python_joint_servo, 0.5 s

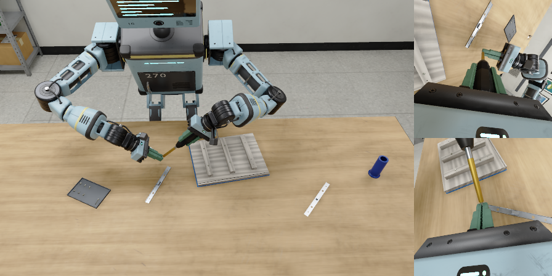R joints 112 40 -102 105 -70 33 -42, 484 -29 838, 1 74 -67, 100 -1 0, 2. L joints 89 42 -53 109 97 -73 60, 487 82 939, -1 -70 -71, 3 -71 70, 29. Torso joints 372. Base. Camera 1349 127 1871, -68 3 -73, 5 100 0
right.servo_j([1.959, 0.699, -1.788, 1.837, -1.214, 0.576, -0.725])
right.gripper.move(0.002)
left.servo_j([1.553, 0.730, -0.924, 1.908, 1.692, -1.277, 1.042])
left.gripper.move(0.029)
torso.move(0.372)
base.move(0.000, 0.000, 0.000)

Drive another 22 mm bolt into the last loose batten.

right.servo_j([2.075, 0.641, -1.861, 1.849, -1.308, 0.648, -0.550])
right.gripper.move(0.000)
left.servo_j([1.558, 0.734, -0.938, 1.909, 1.693, -1.258, 1.626])
left.gripper.move(0.000)
